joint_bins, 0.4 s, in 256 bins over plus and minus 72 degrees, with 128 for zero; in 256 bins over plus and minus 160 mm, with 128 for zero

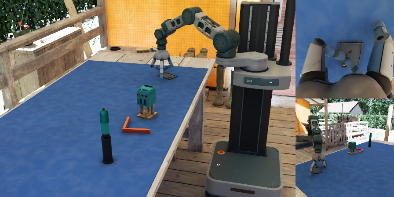R joints 71 48 58 69 0 53 138, -123 -590 29, 0 0 -100, -23 97 0, 3, tips 0 -11 127, 105 0 151, 0 12 127, -105 0 152. Torso joints 572. Base. Camera 2070 10 823, -87 -28 -40, -29 96 -3

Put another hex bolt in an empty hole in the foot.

128 128 125 129 128 131 128 0 128 128 128 125 128 130 128 128 128 132 128 130 128 128 128 128
